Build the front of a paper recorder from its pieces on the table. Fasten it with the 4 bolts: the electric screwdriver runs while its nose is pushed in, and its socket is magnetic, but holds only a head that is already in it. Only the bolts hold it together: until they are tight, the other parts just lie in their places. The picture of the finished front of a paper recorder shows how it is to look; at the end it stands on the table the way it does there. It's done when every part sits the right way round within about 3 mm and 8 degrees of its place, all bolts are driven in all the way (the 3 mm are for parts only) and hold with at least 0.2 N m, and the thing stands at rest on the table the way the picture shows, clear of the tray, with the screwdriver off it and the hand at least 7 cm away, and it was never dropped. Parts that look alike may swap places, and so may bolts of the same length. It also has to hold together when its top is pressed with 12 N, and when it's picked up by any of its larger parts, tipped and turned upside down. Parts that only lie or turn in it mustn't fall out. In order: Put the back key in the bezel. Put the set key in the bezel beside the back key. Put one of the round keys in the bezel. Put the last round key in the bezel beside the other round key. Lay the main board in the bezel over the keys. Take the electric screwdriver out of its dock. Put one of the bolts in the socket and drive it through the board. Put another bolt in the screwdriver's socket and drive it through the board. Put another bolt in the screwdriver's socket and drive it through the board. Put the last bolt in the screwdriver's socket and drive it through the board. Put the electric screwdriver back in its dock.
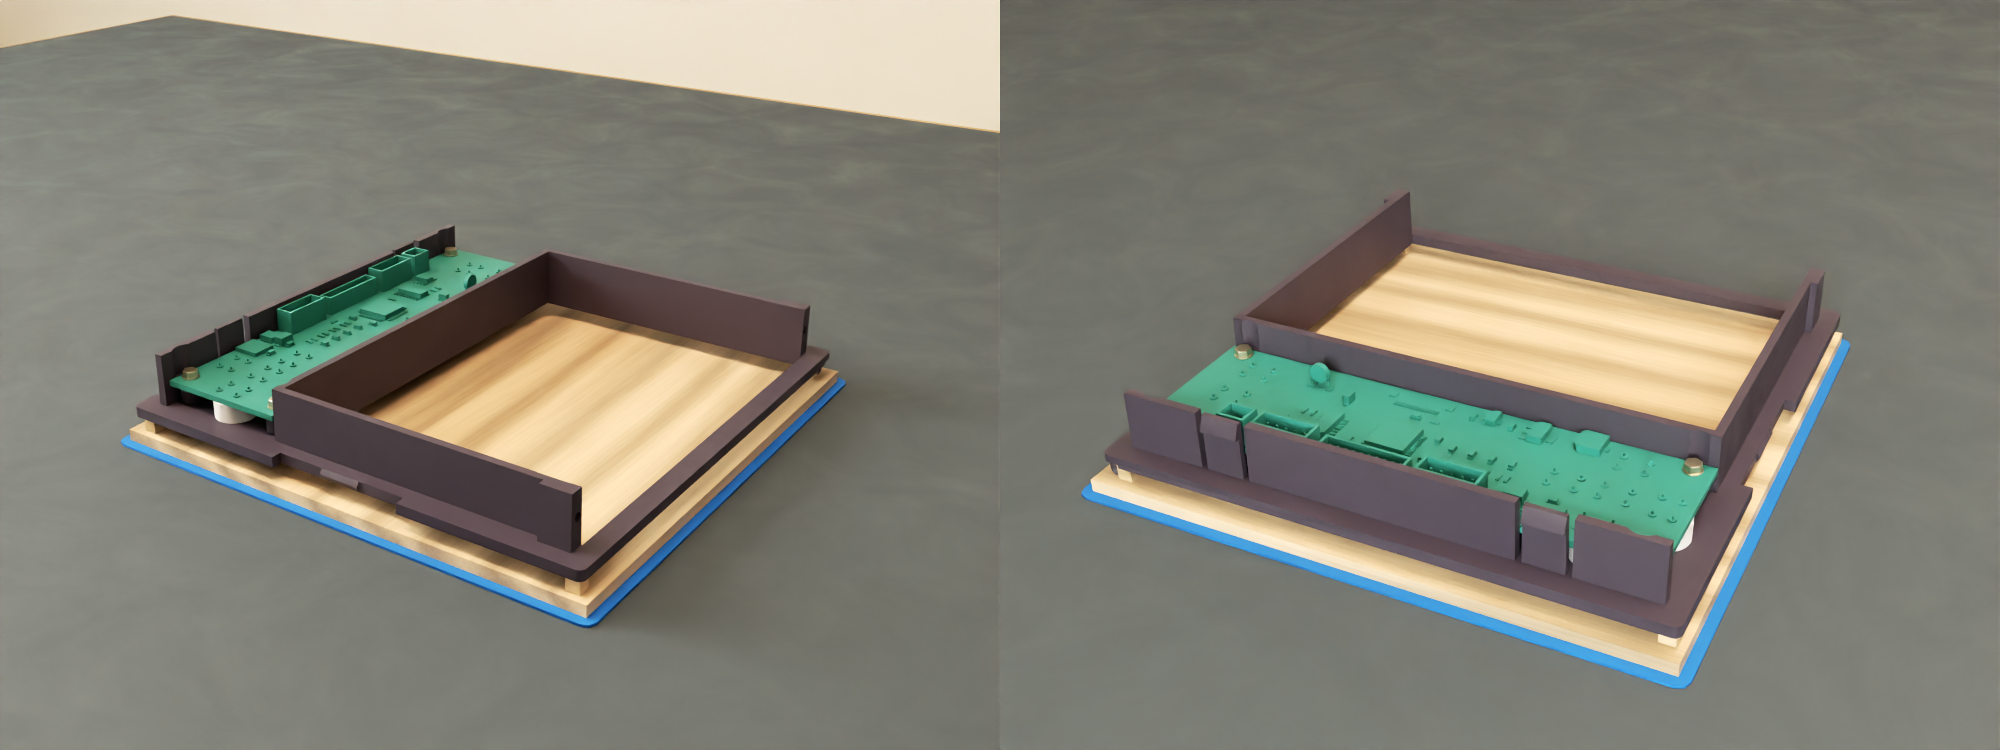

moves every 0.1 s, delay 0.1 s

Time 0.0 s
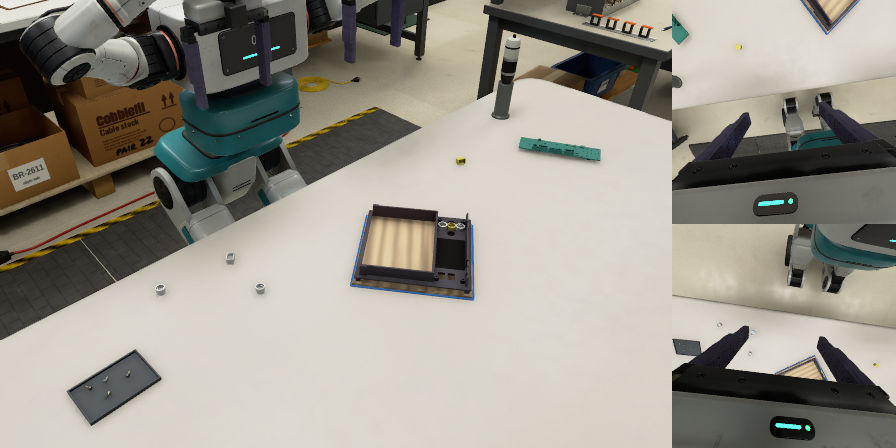C537 R454611496500600500573500568128e393578465 L519613551500600499426499432128e556579608

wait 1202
R500501500 L500501500
Re498496498 Le502496501
hold
Re497492497 Le503492503
Re496491497 Le504491503
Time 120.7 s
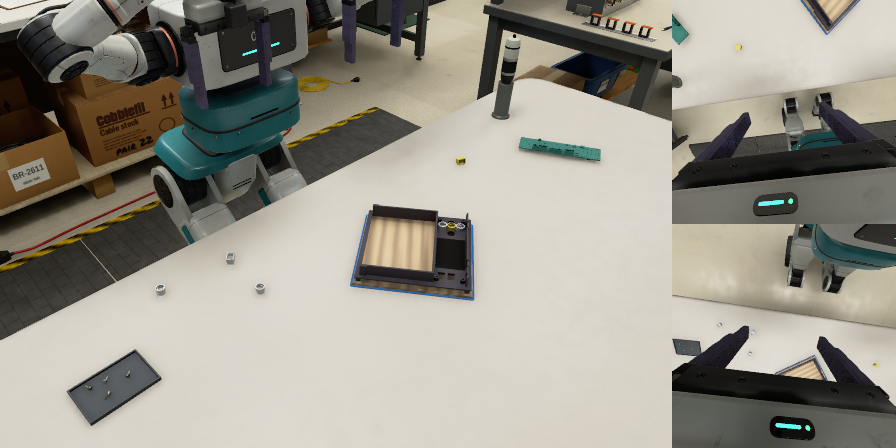C537 R454611496500600501573500568128e393577465 L519613551500600499426499432128e557578608

Re496489496 Le504490503
Re496491496 Le504491503
Re497490497 Le504490503
Re496489497 Le504489502
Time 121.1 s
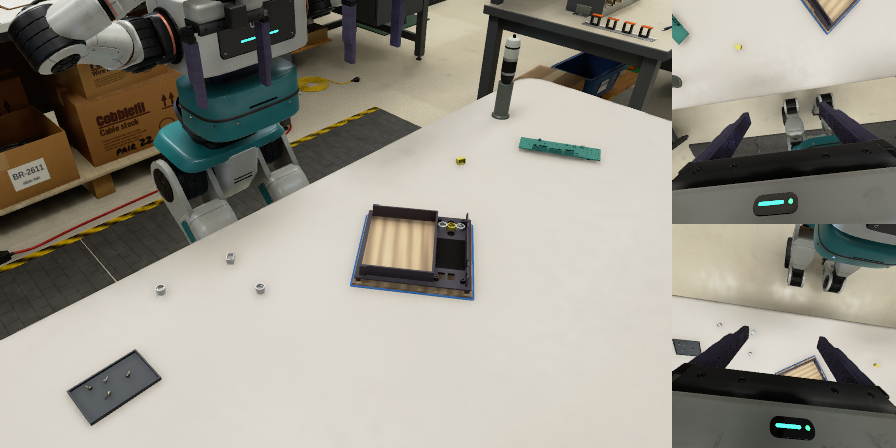C537 R454611496500600500573500568128e391572463 L519613551500600499426499432128e558574610

Re496488497 Le504489502
Re496488497 Le504489503
Re497488497 Le503489503
Re497488497 Le503488502
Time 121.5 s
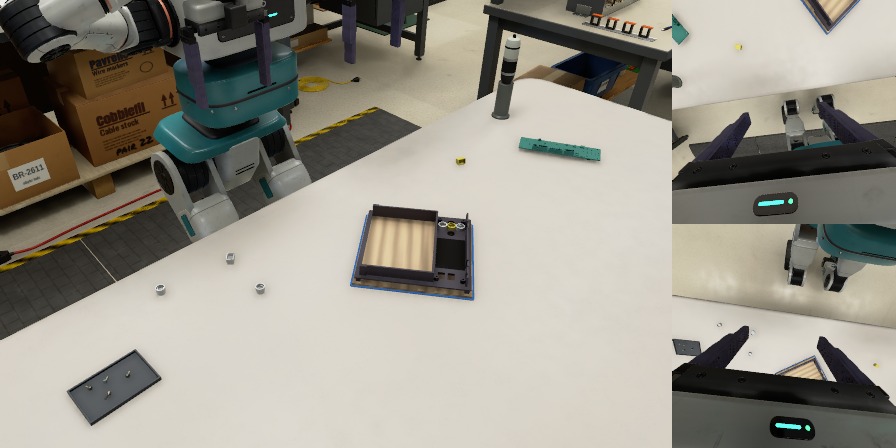C537 R454611496500600500573500568128e390567462 L519613551500600499426499432128e560569610

Re497488498 Le503489502
Re497489498 Le502489502
Re498490498 Le502490502
Re498491498
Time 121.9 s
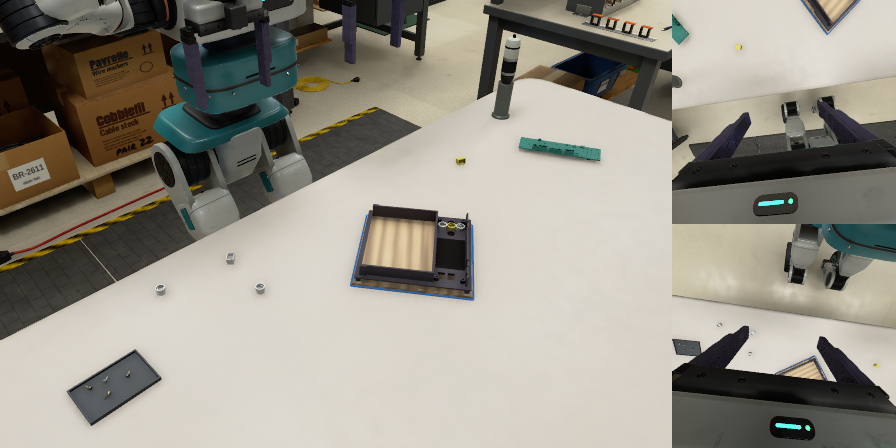C537 R454611496500600501573500568128e389561461 L519613551500600499426499432128e561563612

hold
Re499493499 L500499500e501493501
R500499500
R500498500e499493499 Le501493501
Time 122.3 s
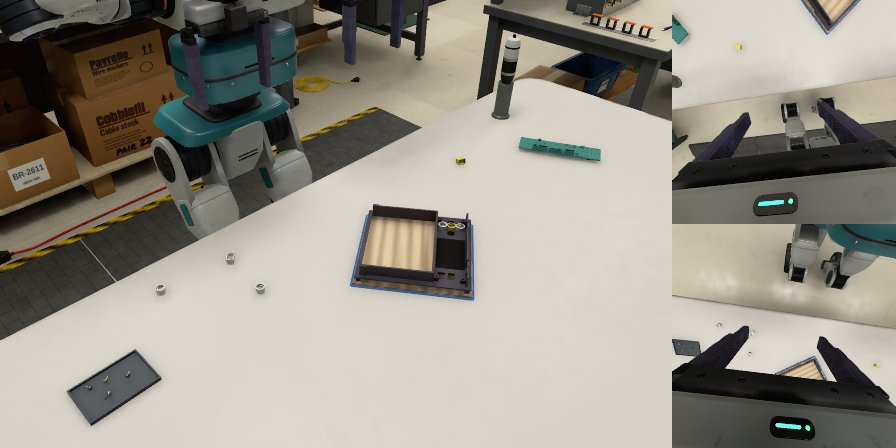C537 R454611496500600501573500568128e388558460 L520613550500600499426499432128e562560612

hold
hold
hold
hold
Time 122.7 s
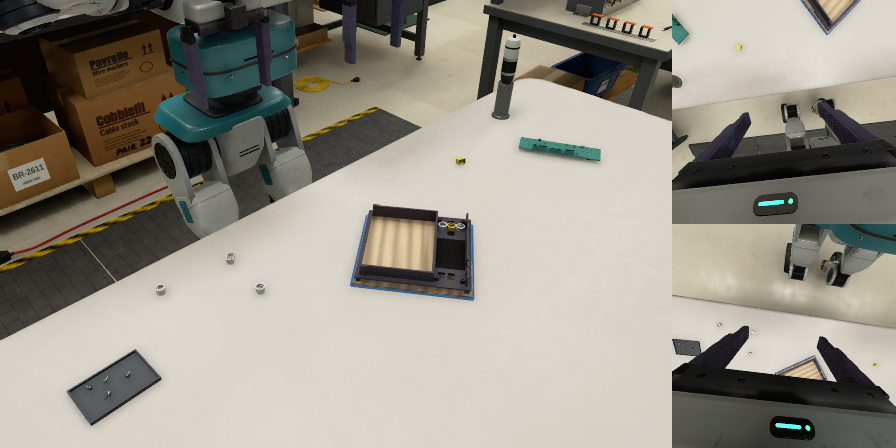C537 R454611496500600501573500568128e388557460 L519613551500600499426499432128e562559612

hold
hold
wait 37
R501500500 L500500501 B501500507
R506500501500498500500 L502500505500498500500 B502500519
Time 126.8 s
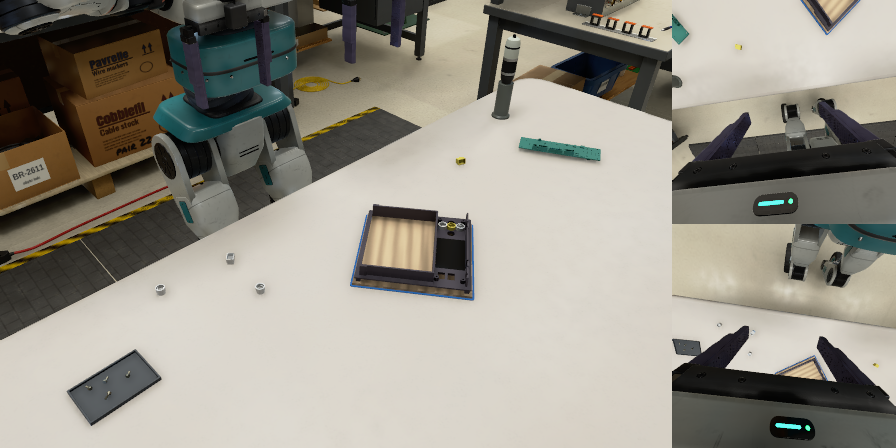C537 R454611496500600501573500568128e388557460 L520613551500600499426499432128e562559612

R513500503500496500500 L505500512500496500500 B504500534
R517500506500495500500 L506500516500495500500 B506500547
R517500507500494500500 L505500518500494500500 B508500558
R515500506500495500500 L504500516500495500500 B509501565
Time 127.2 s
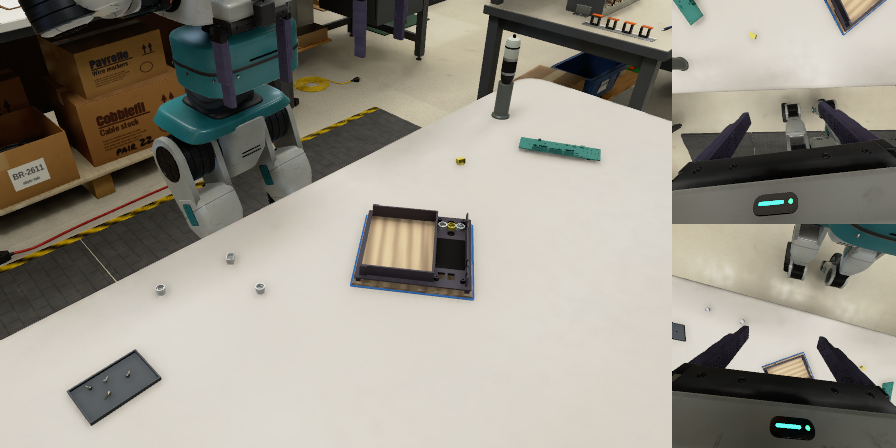C537 R468611498500600501563499578128e406557455 L525613562500600499437499422128e560559628

R513500505500496500500 L502500514500496500500 B509501570
R509500505500497500500 L501500511500497500500 B509501572
R505500504500498500500 L500500506500498500500 B509500571
R501500501 L499500501 B509500567
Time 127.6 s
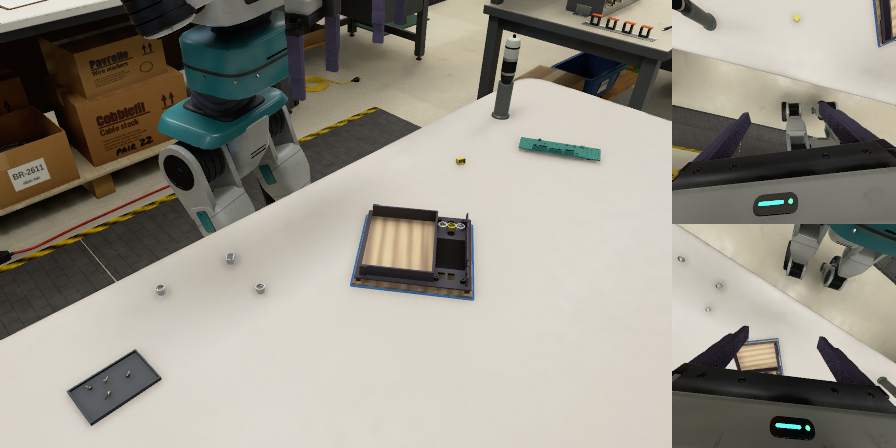C537 R493611508499600501539500592128e443556452 L531613585500600499460499408128e549560658

R498500497500501499500 L500500497501501501500 B508500559
R494500494500503499500 L501500493501503501500 B506501549
R491500492500504500500 L502500489500504500500 B504501536
R489500490500505500500e486498492 L502500485500505499500 B503500522
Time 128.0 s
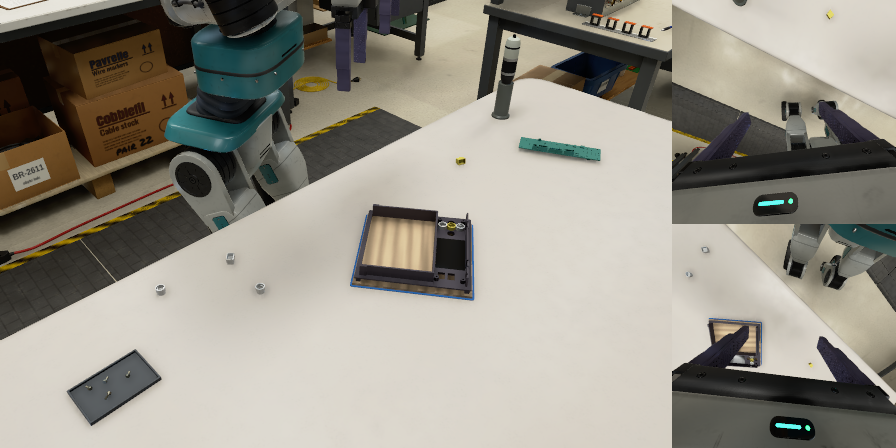C537 R509611518500600501522499597128e471557453 L532613601500600499477499403128e536560675

R487500487500505500500 L503500481500505500500 B501500509
R487500485500505500500 L504500480500505500500
R489500489500505500500 L502500485500505500500
R493499494 L501500492
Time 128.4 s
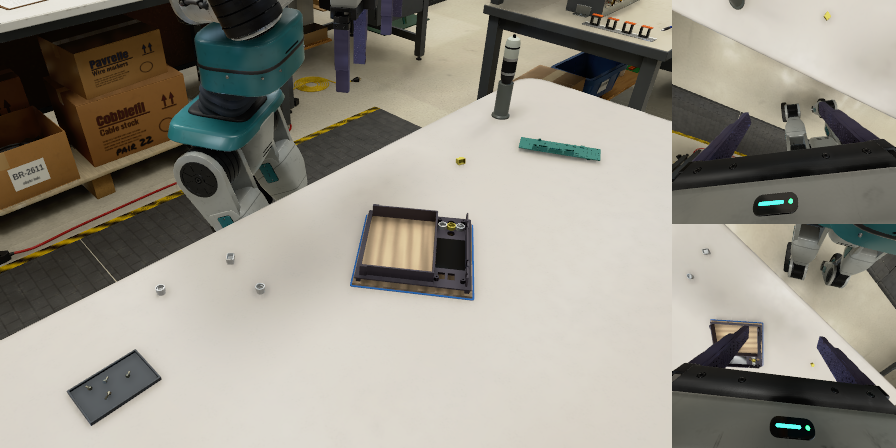C537 R506611514500600501527499596128e466557450 L533613595500600499472499404128e539559669

L501500496
L501500499
hold
hold
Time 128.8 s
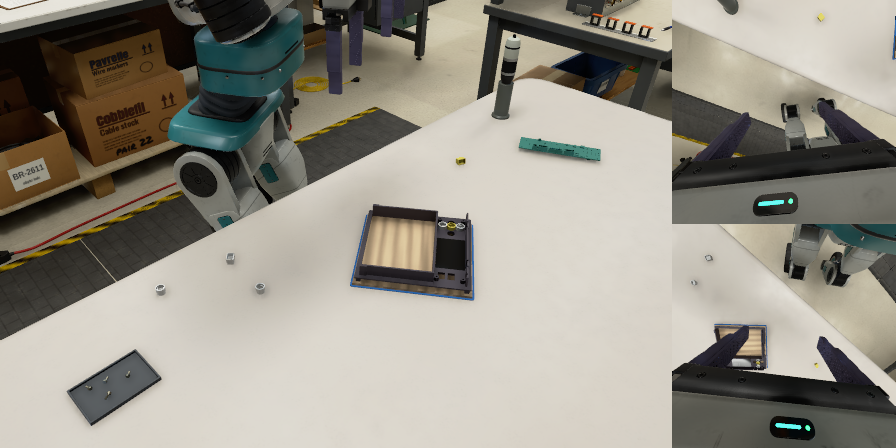C537 R504611513500600501529500596128e465557449 L534613594500600499471499404128e540559668

hold
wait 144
L500500499500500500494
R499502497500505500500 L504506495500503500500
R499504493500511500500 L508513490499506499484
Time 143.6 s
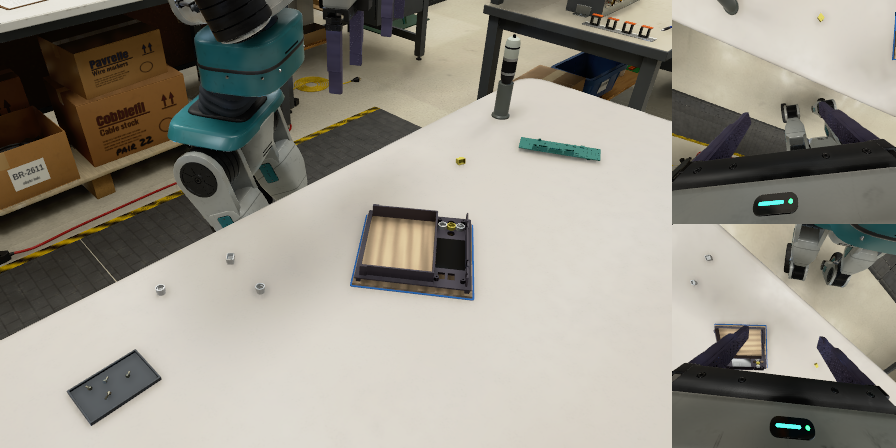C537 R504611513500600500532500595128e465557449 L534614593500600499469499405128e540559667

R498507489500518500500 L514520483499509499500
R496509487500524500500 L518525478499511498488
R495510485500528500500 L520529476498513498500
R495510485500529500500 L520530476498513498489
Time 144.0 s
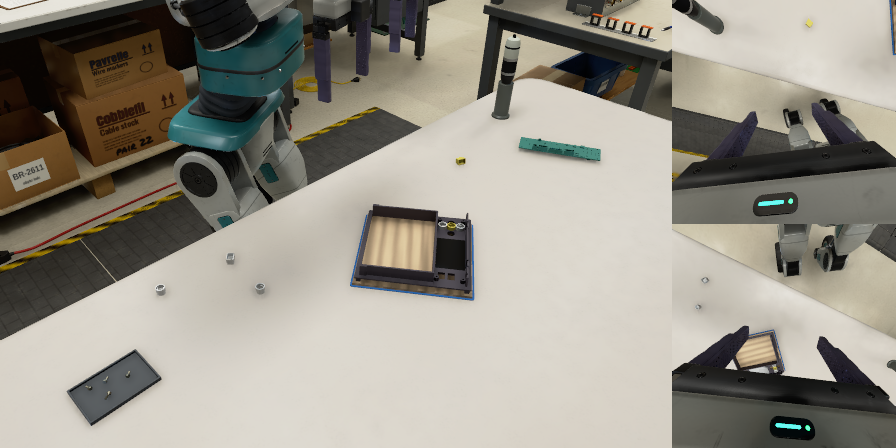C537 R503615507500600501562499579128e459560446 L541624584501600497454498411101e544565661

R496510485500529500500 L520529476498513497500
R496510485500529500500e482503495 L520529475497513497490
R495509485500529500500 L520529474497514498500
R495509485500529500500 L520529474498514498489e505512480
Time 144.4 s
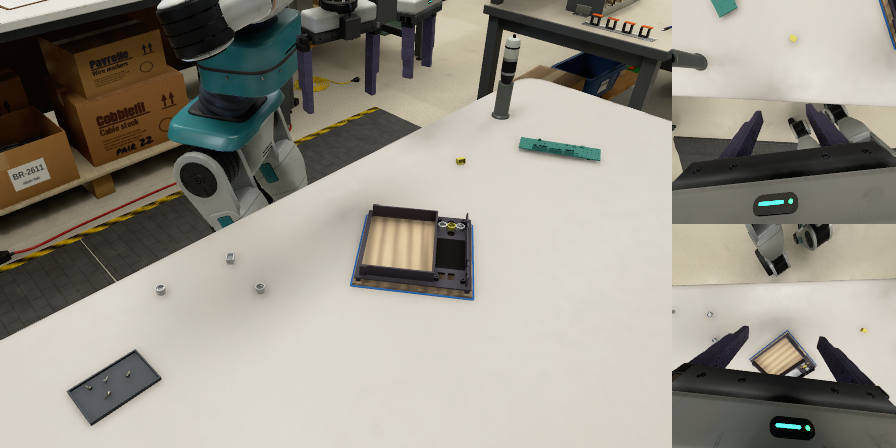C537 R502619502500600501587499549128e453561445 L549636575503600494440497420080e546570655

R495510485500529500500 L520529474498513497500
R496509485500529500500 L520529475498513497490
R496509485500529500500e484502497 L520529476497513497500
R495510485500529500500 L521529477497513497490
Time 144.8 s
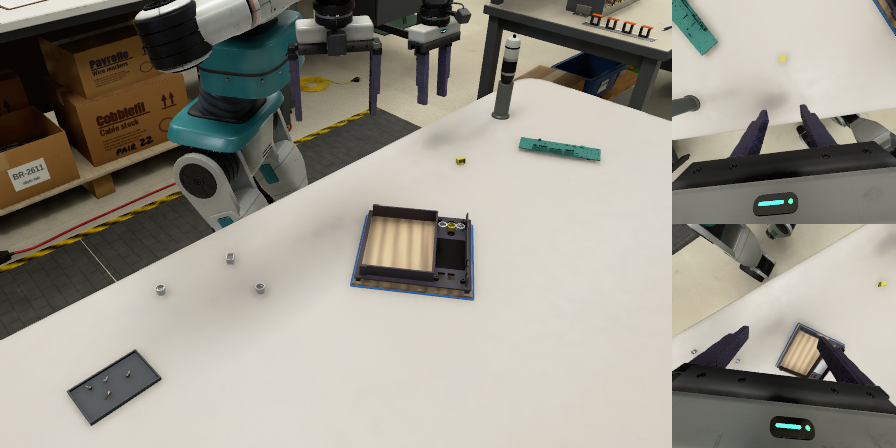C537 R500623495501600501600499507128e446565443 L557649564504600491425498434059e548576645

R494510485500529500500 L520528476498513498500
R494510485500529500500 L519530475498514498487
R494509486499529500500 L519527475497513497500
R492510488500529500493 L519525479497511497500
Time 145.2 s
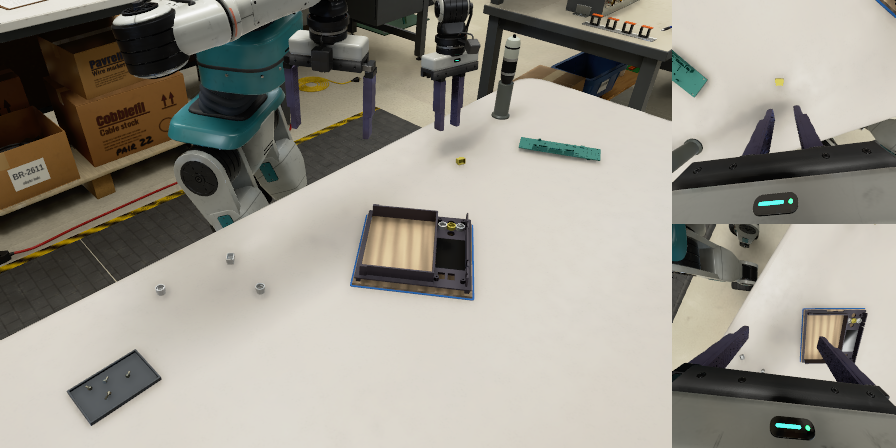C537 R498627488501600501593499463128e438566442 L565661553505599487413498451036e548582636

R491510490500529500500 L516519483498509498500
R489509491500529500488 L511513487499507499500
R489509492500530500500 L506506493
R489510492500530500495 L502502498499501499500
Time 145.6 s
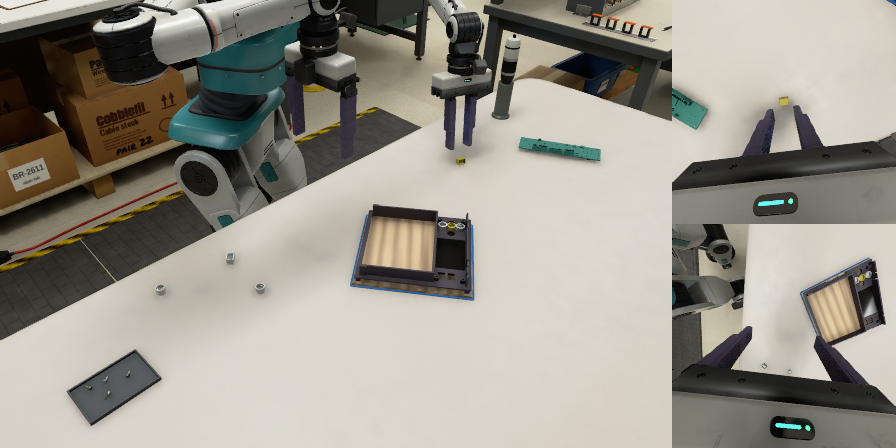C537 R493631483501600501567500426116e430569442 L571669547505599485407499462036e546588627

R488510493500529500500
R488509493500529500495
R488509493500529500500
R488510493500529501495e483506503
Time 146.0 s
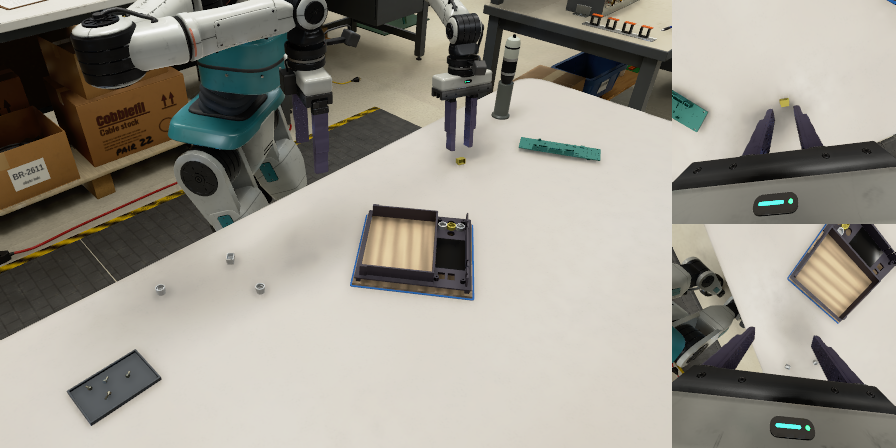C537 R488635480501600500528500404106e422570443 L571669546505599484407499463036e546588627

R488510492500529501500
R488510492500529500495
R488510492500529500500
R487511492500529500495e482505506
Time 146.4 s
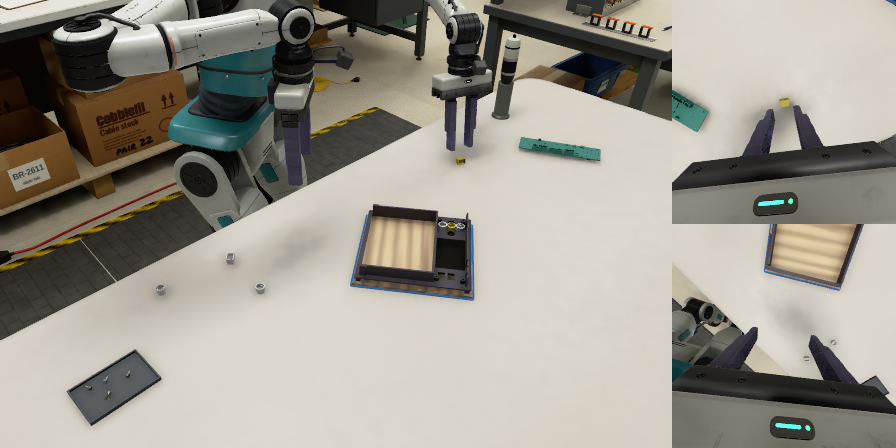C537 R483640476501600500484500401096e415572445 L571669546505599484407499463036e546588628

R487511493500529500500
R488510493499529500495
R488509493499529500500e484503507
R487510493500530500495 Le500496499
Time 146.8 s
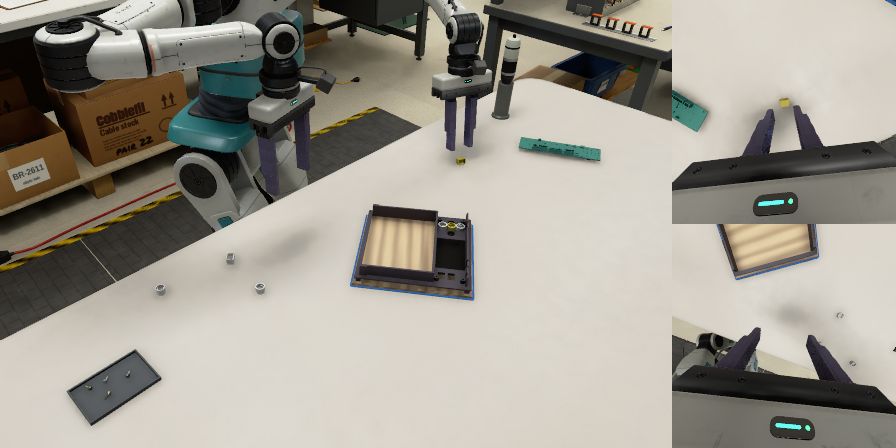C537 R477645473501600499443500418086e407574447 L571669546505599484407499463036e547589628

R488509492500530500500e483503508
R488509492500529500495 Le500497499
R488510493500529500500e484506509
R487509493500529500495
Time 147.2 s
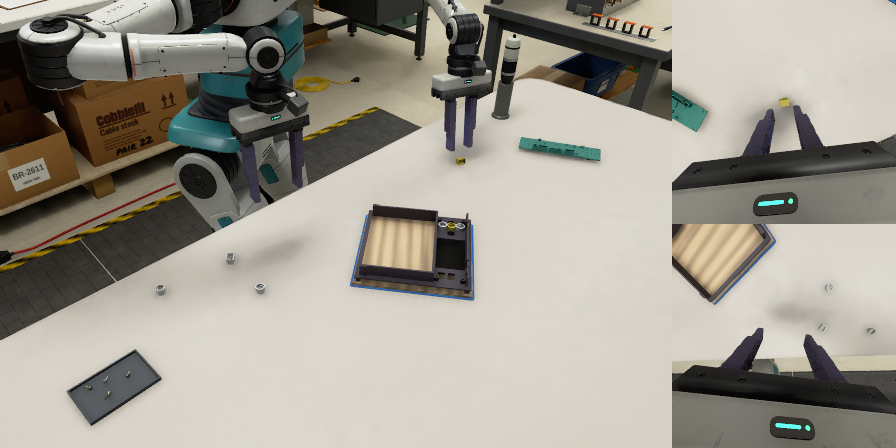C537 R471649469501600500413500451076e399574451 L572669546505599484407499463036e547589628

R487510493500529501500
R488510493500529500495e487501509
R488511493500529500500 Le499497498
R488510493500529500495e487502510
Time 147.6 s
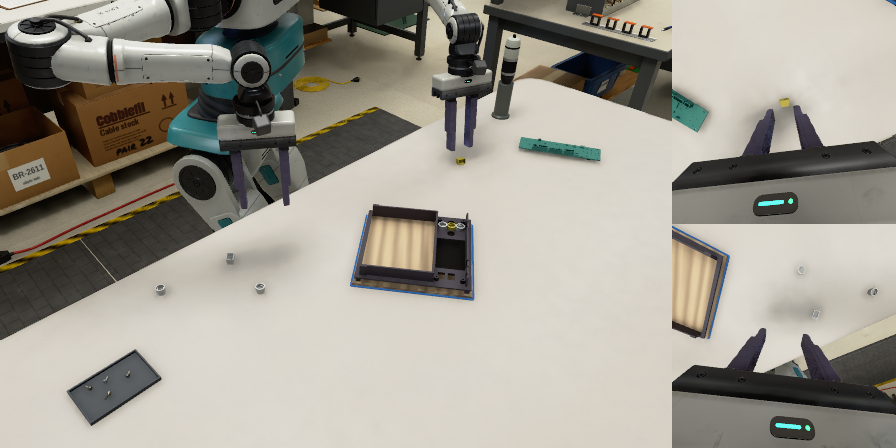C537 R465654467500600500400500494066e393575455 L571669546505599484407499463036e547589628

R487510492500529500500 Le499497499
R487510492500529500495e486508511
R487509493500529500500 Le499497499
R487510493500529501495e488507511
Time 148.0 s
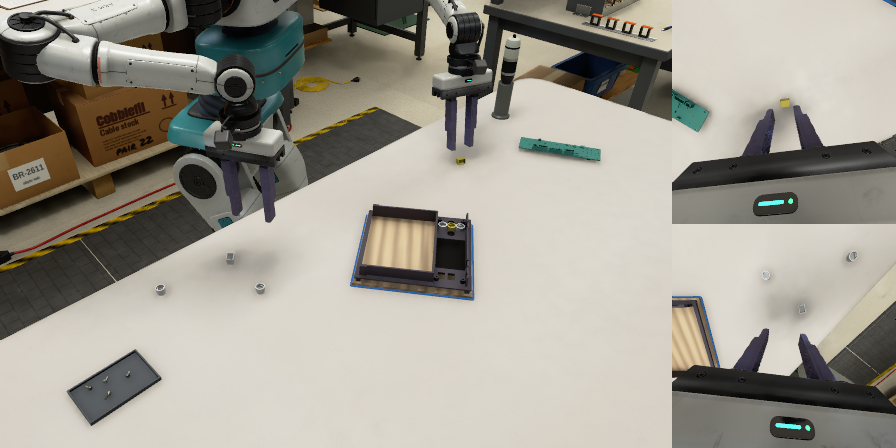C537 R459658463500600500410500543056e386575460 L571669547505599484407499463036e547589628

R487509492499530500500 Le499497499
R488510493500530500495e489506510
R487509493500529501500
R489509493500529500495
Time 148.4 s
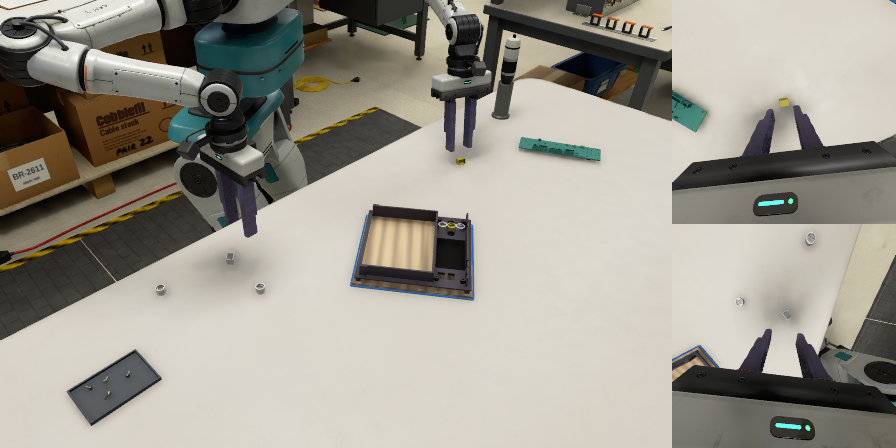C537 R454662461500600500434500575046e382577464 L571669546505599484407499463036e546588627

R489510493500529500500e491504509
R488510492500529500500
R489509493500527500500
R490508494500523500495e494505508
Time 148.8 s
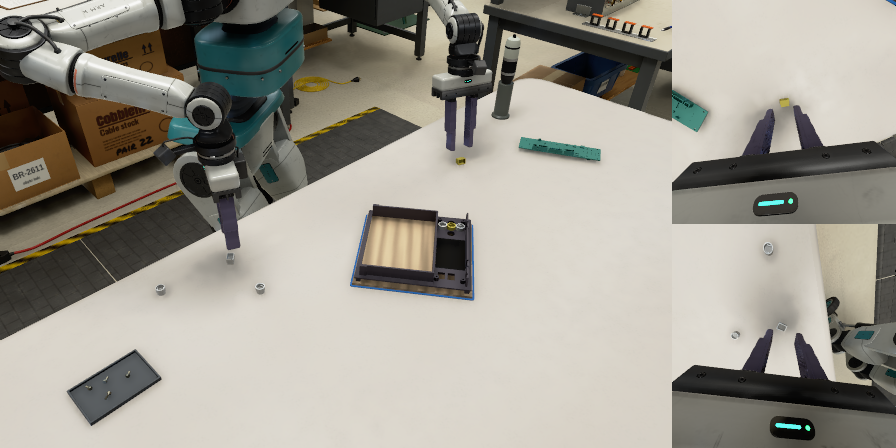C537 R448667457500600500477500597041e377578468 L571669546505599484407499463036e547588628

R492506495500518500500
R495504496499512500500
R497502498499507501500
hold
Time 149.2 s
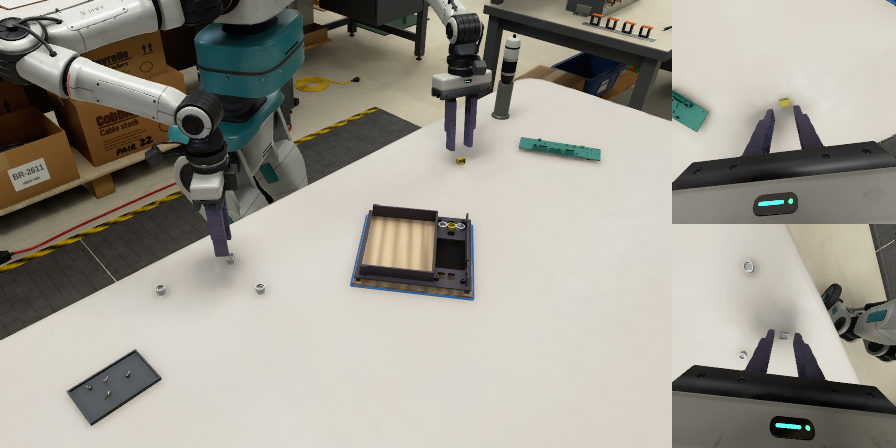C537 R446669456500600500496500600036e376579470 L571669546505599484407499463036e547588628

hold
hold
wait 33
R500501500500500499491
R500505501
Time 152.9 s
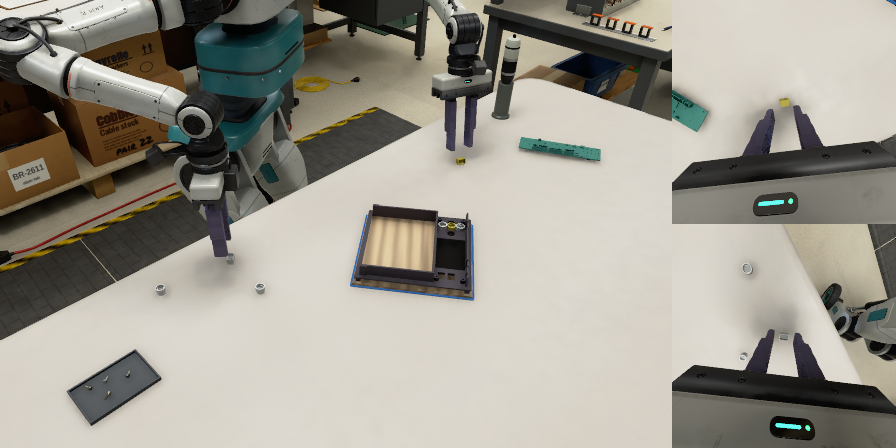C537 R446669456500600500497500600036e376579470 L571669546505599484407499463036e547588628

R500510502501499500500
R500513501
R500513500
R500510500
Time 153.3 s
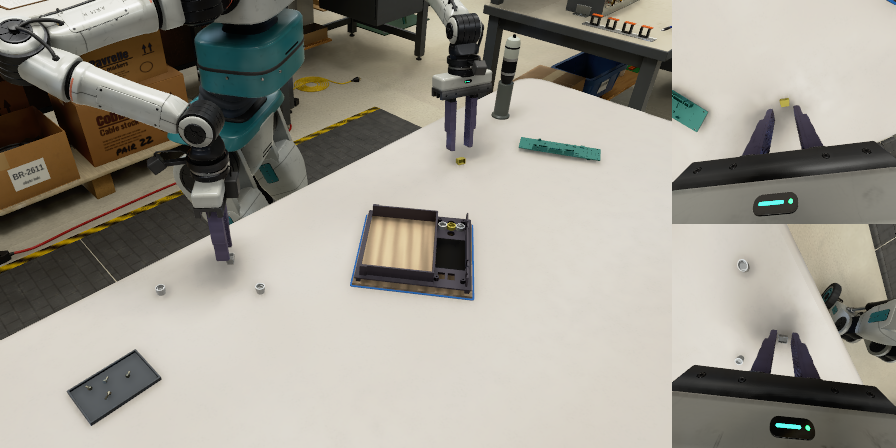C537 R446674457500600501496499600027e377579469 L571669546505599484407499463036e547588628

R501507500
R501504499
Re499503502
R500500500
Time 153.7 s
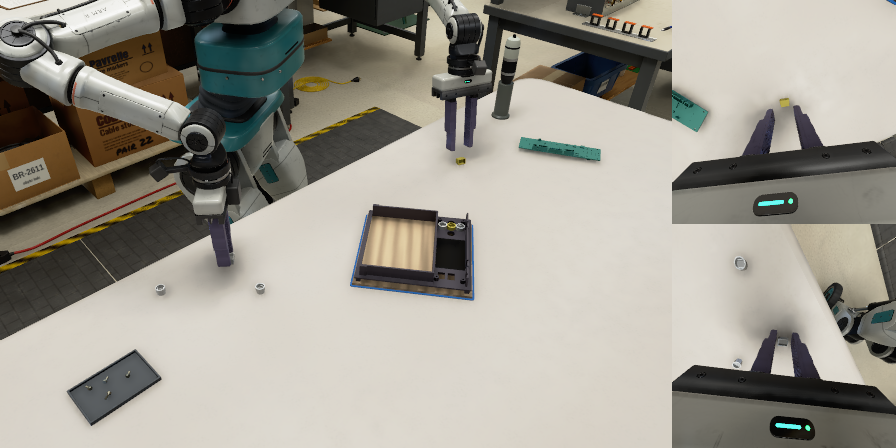C537 R446676456500600500496500600027e378580468 L571669546505599484407499463036e547588627

hold
hold
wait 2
R500500500500500500482
hold
